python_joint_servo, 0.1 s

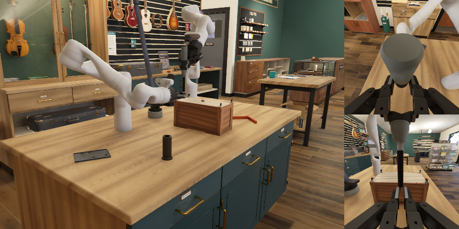R joints -67 71 -61 106 -22 65 122, 417 -253 239, -8 99 -10, 100 8 0, 8. L joints 63 21 26 88 -60 46 -106, 410 -217 381, 10 -75 -65, -99 -14 0, 30. Camera 1226 -1304 464, -62 75 -24, 77 64 1
right.servo_j([-1.165, 1.237, -1.072, 1.842, -0.381, 1.142, 2.132])
right.gripper.move(0.008)
left.servo_j([1.092, 0.373, 0.453, 1.539, -1.042, 0.807, -1.849])
left.gripper.move(0.030)

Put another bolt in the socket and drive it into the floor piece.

right.servo_j([-1.166, 1.238, -1.070, 1.837, -0.378, 1.148, 2.131])
right.gripper.move(0.010)
left.servo_j([1.091, 0.372, 0.457, 1.532, -1.036, 0.814, -1.856])
left.gripper.move(0.000)
